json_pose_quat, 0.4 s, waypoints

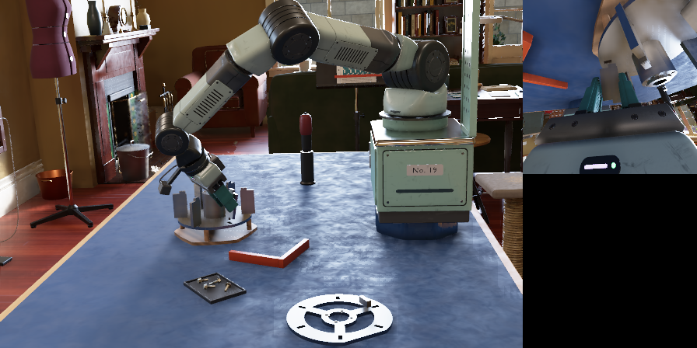R 438 89 96, -40 -42 -82, 63 -77 9, 32. Camera 162 1527 528, 13 -96 -25, -99 -12 -5
{"arm": {"position": [0.438, 0.089, 0.096], "rotation": [0.141, 0.902, 0.307, -0.269], "gripper": 0.032}}

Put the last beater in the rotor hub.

{"arm": {"position": [0.438, 0.090, 0.090], "gripper": 0.000}}
